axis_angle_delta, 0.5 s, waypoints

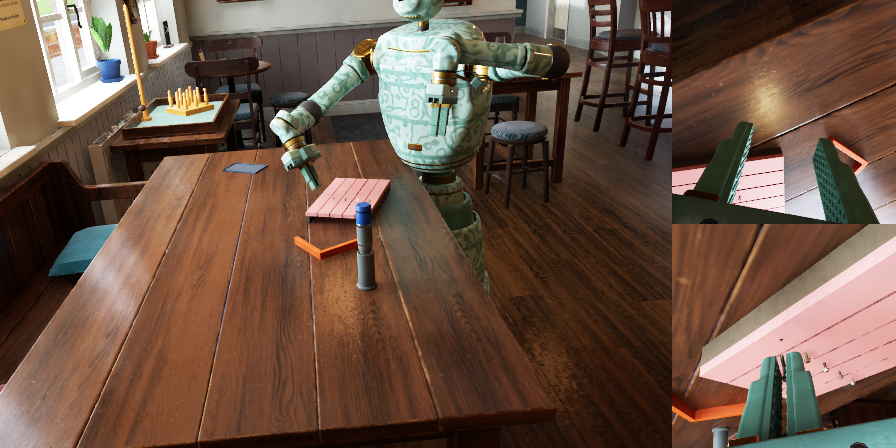R 608 -55 80, 4 57 -82, -100 8 1, 6. L 514 321 271, 21 0 -98, 96 17 21, 47. Base. Camera 1842 1162 683, -68 -63 -39, -66 75 -6

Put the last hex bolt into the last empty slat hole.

right position: 0.1 0.8 -0.8; rotation: 0.17 0.99 -0.02 2.9; gripper: 0.0
left position: -0.1 0.0 0.0
base: 0.0 0.0 0.0
